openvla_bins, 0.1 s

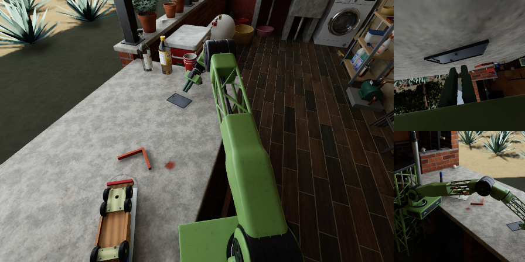R -86 -261 1167, -54 84 1, 76 49 -42, 10. Base. Head -8 48. Camera 739, 0 -67 -74

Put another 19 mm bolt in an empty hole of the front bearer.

128 131 132 127 126 127 25 128 128 128 128 128
